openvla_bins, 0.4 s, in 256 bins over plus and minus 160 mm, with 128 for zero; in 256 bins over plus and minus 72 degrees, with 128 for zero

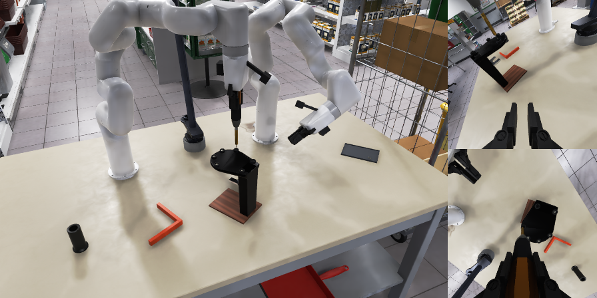R 38 -156 1072, 3 83 56, -33 54 -78, 30. L 270 -43 1274, -79 61 3, -12 -20 97, 16. Camera 856, -3 -83 -55

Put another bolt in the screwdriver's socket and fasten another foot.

127 128 128 128 128 128 58 192 130 155 115 161 113 44
